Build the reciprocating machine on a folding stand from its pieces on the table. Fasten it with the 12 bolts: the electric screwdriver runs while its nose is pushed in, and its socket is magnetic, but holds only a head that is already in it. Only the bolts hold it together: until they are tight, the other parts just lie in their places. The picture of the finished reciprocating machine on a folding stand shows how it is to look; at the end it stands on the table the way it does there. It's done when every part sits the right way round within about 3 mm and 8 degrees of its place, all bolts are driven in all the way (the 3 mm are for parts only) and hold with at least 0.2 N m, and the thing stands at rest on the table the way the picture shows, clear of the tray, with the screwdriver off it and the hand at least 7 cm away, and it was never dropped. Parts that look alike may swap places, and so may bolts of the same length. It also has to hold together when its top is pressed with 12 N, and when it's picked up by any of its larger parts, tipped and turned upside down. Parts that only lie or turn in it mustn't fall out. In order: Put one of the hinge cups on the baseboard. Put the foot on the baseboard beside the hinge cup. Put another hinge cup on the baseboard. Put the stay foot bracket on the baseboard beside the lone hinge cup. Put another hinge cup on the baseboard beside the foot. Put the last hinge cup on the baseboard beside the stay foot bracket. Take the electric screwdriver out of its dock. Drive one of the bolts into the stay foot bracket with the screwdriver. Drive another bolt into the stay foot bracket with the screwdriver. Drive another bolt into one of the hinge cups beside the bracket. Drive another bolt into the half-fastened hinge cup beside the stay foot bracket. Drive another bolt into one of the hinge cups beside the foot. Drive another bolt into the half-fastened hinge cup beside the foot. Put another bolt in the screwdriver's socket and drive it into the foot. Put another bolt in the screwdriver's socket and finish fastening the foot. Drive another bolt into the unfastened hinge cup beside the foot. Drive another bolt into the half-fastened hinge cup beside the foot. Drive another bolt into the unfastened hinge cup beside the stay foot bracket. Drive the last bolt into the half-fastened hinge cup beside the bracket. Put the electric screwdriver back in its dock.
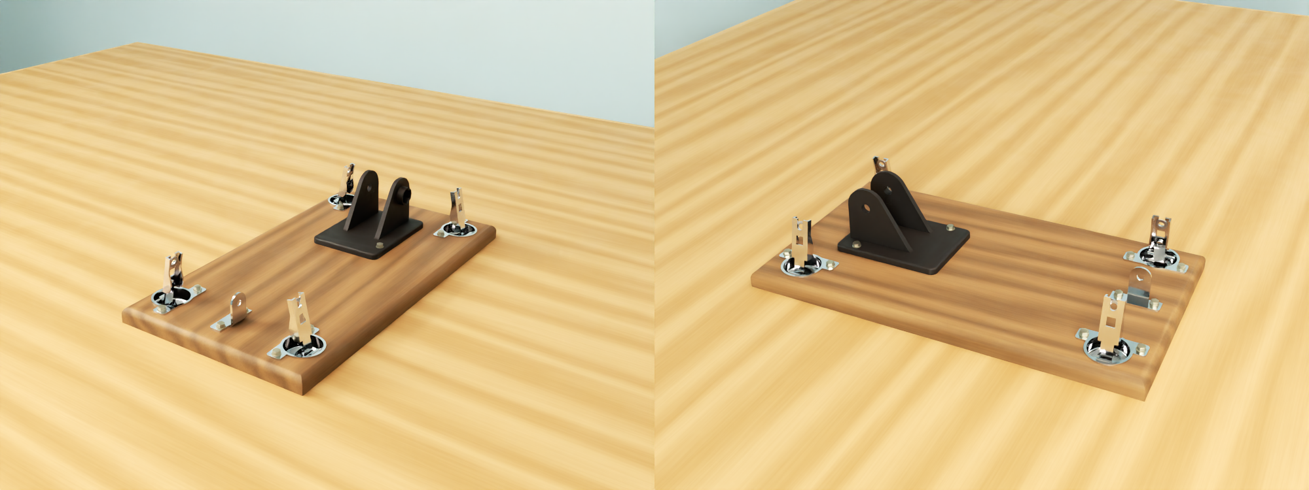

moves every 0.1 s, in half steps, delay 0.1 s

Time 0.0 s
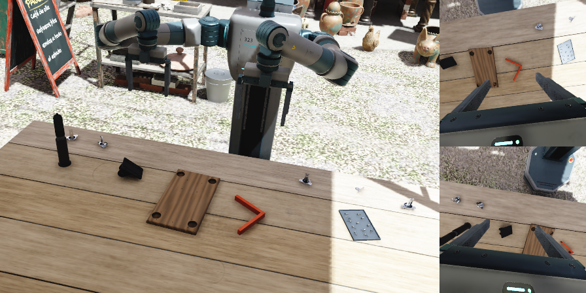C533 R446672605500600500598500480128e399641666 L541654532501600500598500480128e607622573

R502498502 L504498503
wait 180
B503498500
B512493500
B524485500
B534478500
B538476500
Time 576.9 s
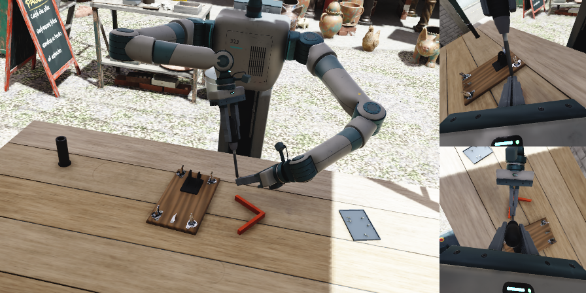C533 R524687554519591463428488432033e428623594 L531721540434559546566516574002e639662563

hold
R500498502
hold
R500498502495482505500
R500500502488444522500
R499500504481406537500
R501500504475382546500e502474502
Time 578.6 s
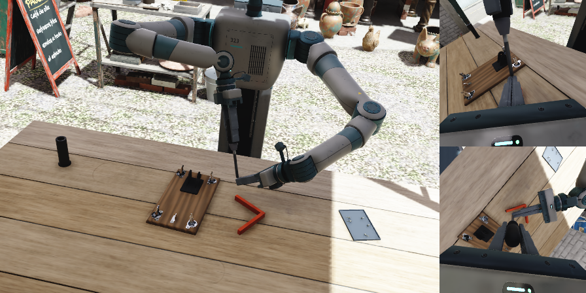C533 R524688554519591463536459416033e429616595 L531721540434559546566516573001e639661563

hold
R499496504
hold
hold
hold
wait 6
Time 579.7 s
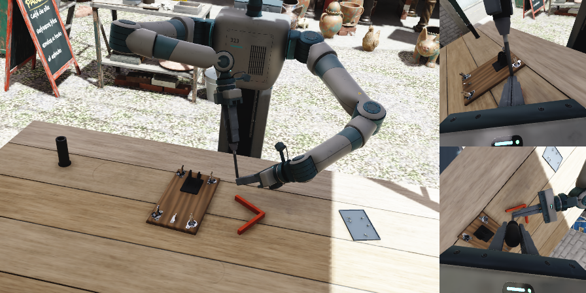C533 R524688554519591463536459416033e429616595 L531721540434559546566516573001e639661563

hold
hold
hold
hold
hold
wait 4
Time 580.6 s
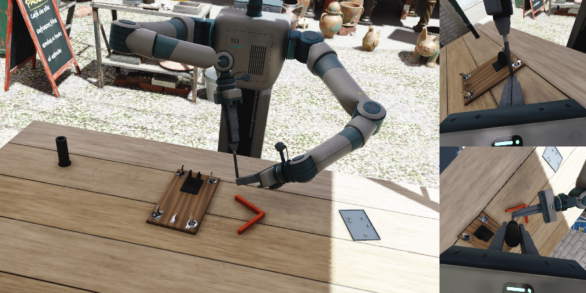C533 R524688554519591463536459416033e429616595 L531721540434559546566516573001e639661563

hold
hold
hold
hold
L500498502500500500514
L500498502500500500510
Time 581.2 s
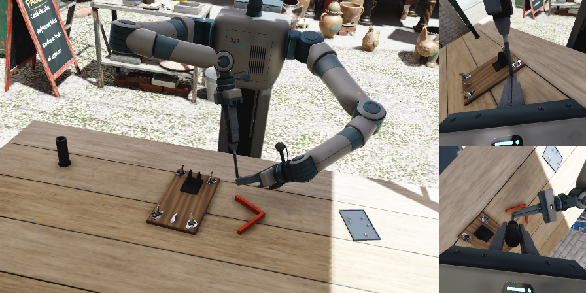C533 R524688554519591463536459416033e429616595 L531721540434559546566516573001e639661563

hold
hold
hold
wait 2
L502496500
R499496504 L507496497
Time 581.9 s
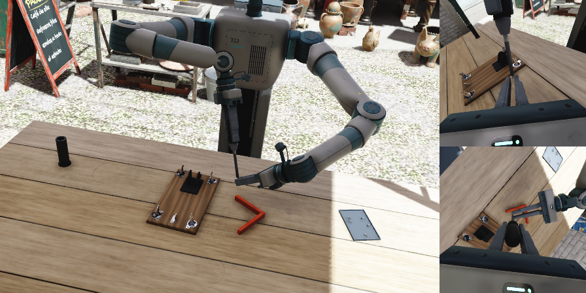C533 R524688554519591464536459416033e429616595 L531721540434559547566516573011e639661563

R495490507502500500500 L523492488498498498500
R486484511504504501500 L545492478497498493500
R466480518510510502500 L576494468493498484500
R443480521516516501500 L603500463490496478500
R420484525524522503500 L626506459487494471500e547452511
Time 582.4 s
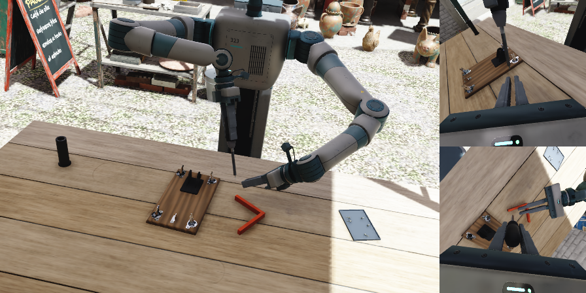C533 R520686556517593467532463413033e426614597 L541721535437564544566514574011e643658564

R401490528529528506500 L636512459486494467500
R390494530533532507500 L643514457485494464500
R386498529533534508500 L645518455483492464500
R387504527533534510500e459498535 L648518453483492464500e544458517
R389512523530534512500 L650516454483492464500
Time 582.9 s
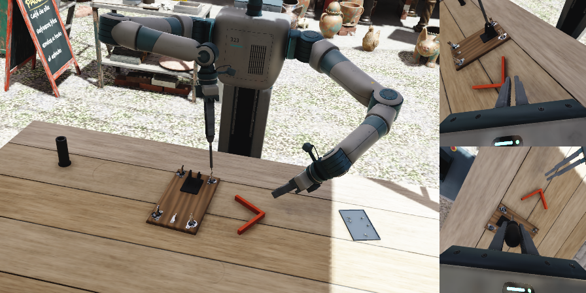C533 R500685561508598485514484402033e416613605 L569724526451581533564507576011e654649568

R401526517528530512500 L652514452483492462500
R418540514524526511500 L652514452481490464500
R447556510517518507500 L648514451481490464500e531470518
R474564507509512506500 L646512453481490464500
R493558505 L646512453481492464500
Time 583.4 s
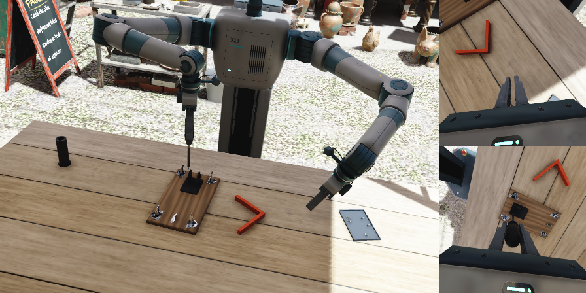C533 R485694563501600499499499400033e412617607 L598727516471593520560502580011e662642573

R502544502 L646512453481490464500
R502526500 L648514451478490465500e522484514
L646514449478490465500
L642516452478490467500
L633520457479490469500
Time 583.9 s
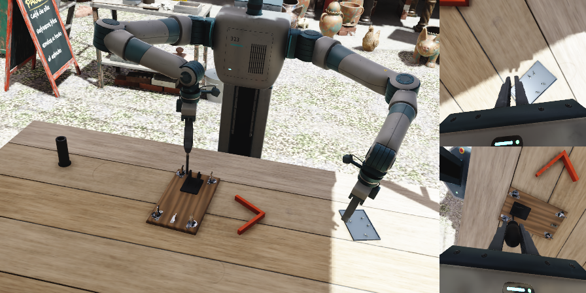C533 R486700563500600500498500400033e413620606 L627730506492600506555500584011e668639577

L608528466483492474500
L578534477487496481500
L547532487492498488500e495510495
Re504500499 L524526494
L508516500
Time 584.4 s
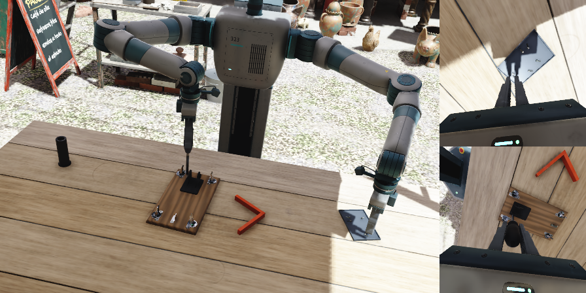C533 R486700563500600500497500400033e413620606 L642737501504600498552500585011e669641578

hold
hold
hold
hold
hold
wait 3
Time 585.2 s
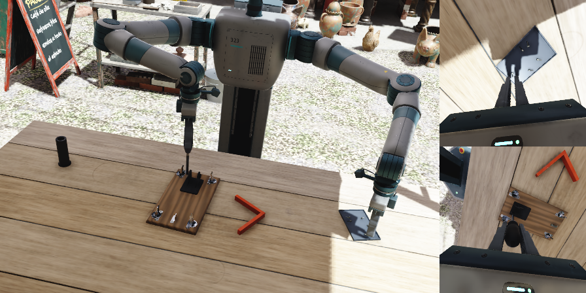C533 R486700563500600500498500400033e413619606 L642738501504600497552500585011e669640578

hold
hold
hold
hold
hold
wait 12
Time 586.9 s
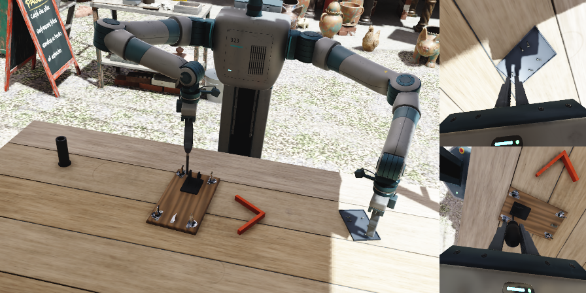C533 R486700563500600500498500400033e413619606 L642738501504600497552500585011e669640578

hold
hold
hold
hold
hold
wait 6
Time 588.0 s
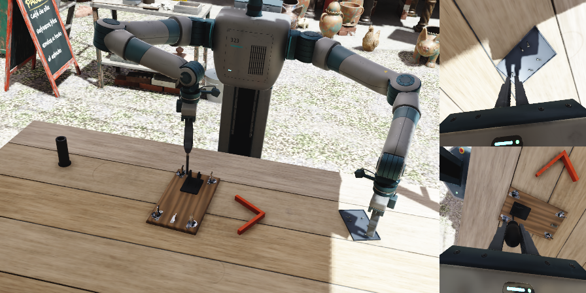C533 R486700563500600500498500400033e413619606 L642738501504600497552500585011e669640578

hold
hold
hold
hold
hold
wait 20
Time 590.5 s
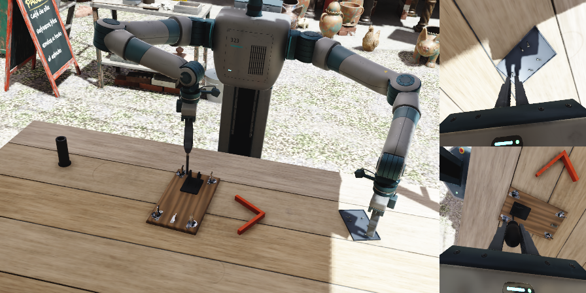C533 R486700563500600500498500400033e413619606 L642738501504600497552500585011e669640578

R499498504 L493498507
R499502504 L485498513500502500500
R502506502 L476502518
R504508503 L471506521
R504506501 L474512519498502498500
R502506502 L483516515
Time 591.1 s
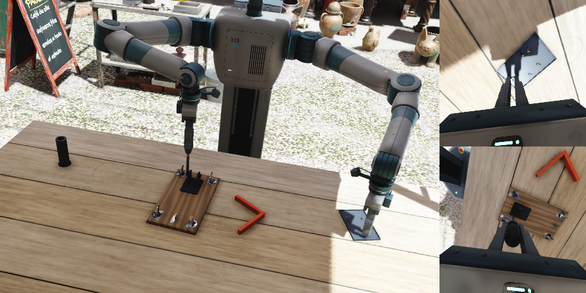C533 R486701563500600500498500400033e413620605 L639739504504600497553500585011e669641578

R500506502 L492516509
R499506504 L497514504500500500500
L500510502
hold
hold
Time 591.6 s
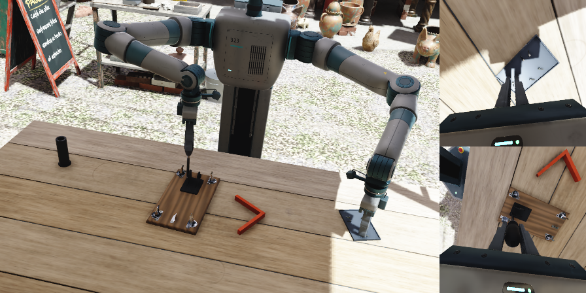C533 R486703563500600500498500400033e414621605 L638742504505600497553500585010e669642578

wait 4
R498498502 L498498502500500500503
R498500502
R496504501 L498498502500500500493
R496504501
R498504500
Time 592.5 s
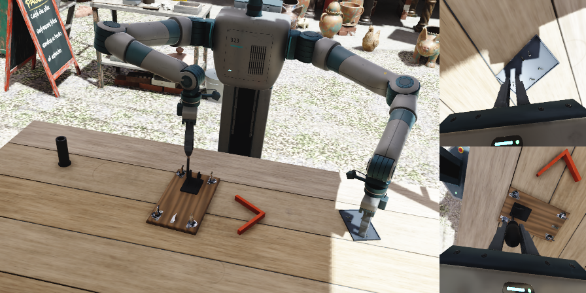C533 R486703563500600500498500400033e413622605 L638742504505600497553500585006e669642578

R500500502
R504500503 L499498504
R501498504500500500500 L496498509
R499498506 L493496517
R495498503 L491496525
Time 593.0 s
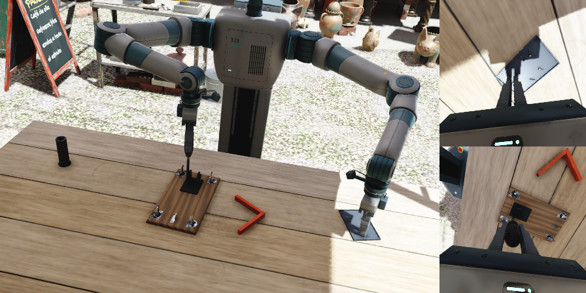C533 R486704563500600500498500400033e414622605 L637742505505600497553500585006e669642578

L491496527
R496498501 L491494523
R500498500502500500500
hold
L497498504500500500506
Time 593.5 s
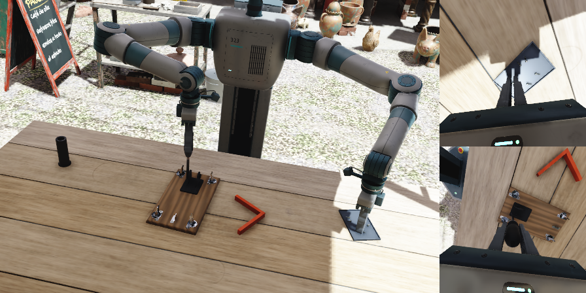C533 R486704563501600500497500400033e413622605 L636742508505600497553500585006e671641580

hold
hold
hold
L500496502
L504496499
L511498494
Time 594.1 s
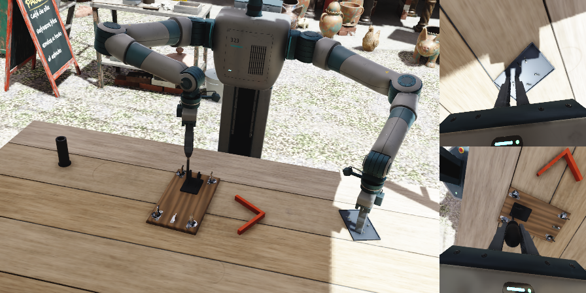C533 R486704562500600501498501400033e414622605 L636742508505600497553500585012e671641580

L518498491
L523498488
L523496486
L523496488
L516498491
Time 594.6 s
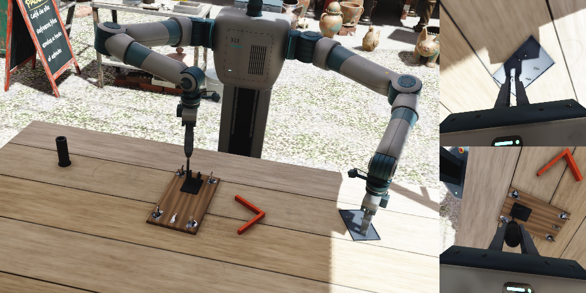C533 R486704562500600501498501400033e414622605 L640742506504600497553500585012e671642580

L509500496
hold
hold
L500498502500500500497
hold
hold
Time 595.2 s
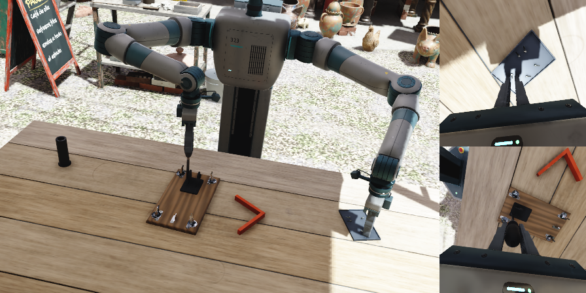C533 R486704563500600501498501400033e414622605 L642742505504600497553500585009e671643579

hold
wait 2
L500498502498500500503
L500498502498500500503
L500498502500500500495
hold
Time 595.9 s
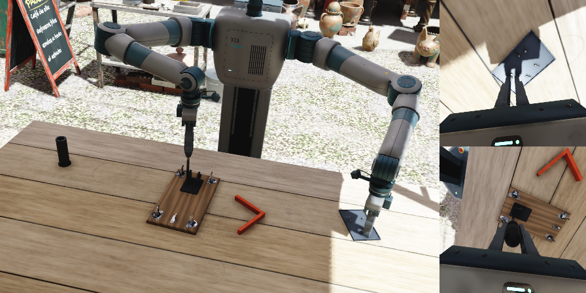C533 R486704563500600501498501400033e414622605 L642742505504600497553500585004e671643580

hold
hold
hold
L497498504498500498495
hold
hold
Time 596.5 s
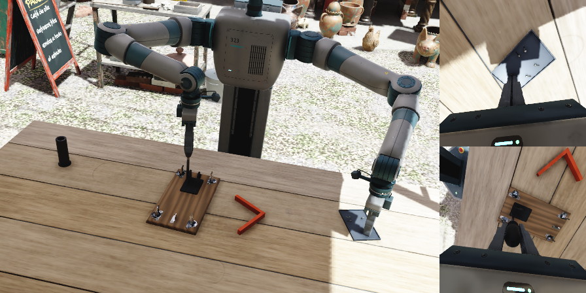C533 R486704562500600501498501400033e414622605 L642742505505600497553500585002e671642579

L500498502500500500500
hold
hold
hold
hold
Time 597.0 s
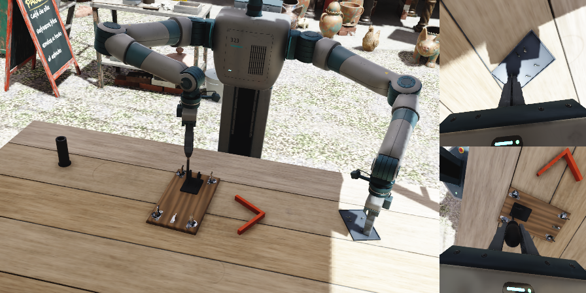C533 R486704562500600501498501400033e414622605 L642742505505600497553500585002e671643579

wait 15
R497500504 L500494502
R497504504 L498486502
R497506504 L491470504500500502500
R499510504 L474452509501498506500
L450440517504494513500
R497508504 L421436527506492522500e506478503
R497508504e502506498 L395442537507490528500
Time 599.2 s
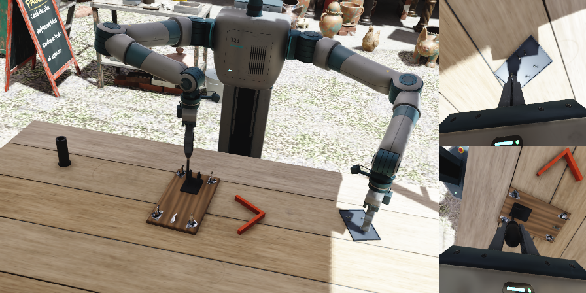C533 R486705563500600500498500400033e414623605 L637735506501600498552502586002e672640581

L375454545508488532500
L362466548510488534500
L353478553511488537500
R499508504 L349486554513488537500e488516489
L347486554513486537500
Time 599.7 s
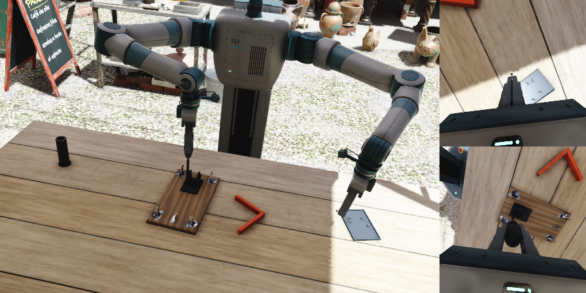C533 R486705563501600500498500400033e414623605 L613728515480598502544507590002e673639581

L347484554513486537500
L347482554513488537500
L347482554513488537500e477524483
R497508504 L347484552515488536500
L348486550515488536500
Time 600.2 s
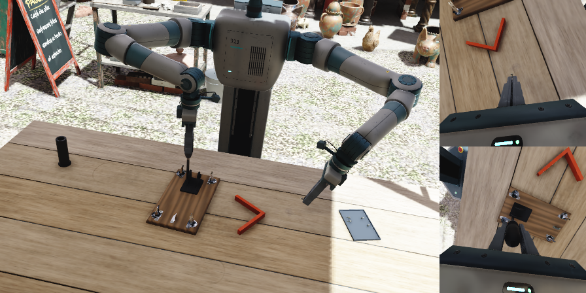C533 R486705563500600500498500400033e414622605 L583726525457590508534508594002e669643578

L348488550515488536500
R500508502 L348486550515488536500e464540477
L352484550515490536500
L354482549515490536500
R499508504 L361480546516490534500
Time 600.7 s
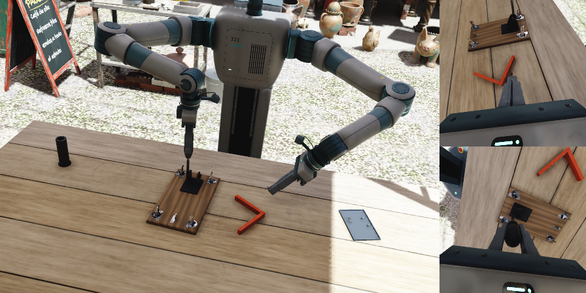C533 R486705563500600500498500400033e414622605 L554723534437576513526505597002e662650574

L376482541515492529500e457542479
L404488532511494525500
R499508504 L434492524
L465496513504498509500
R500508502
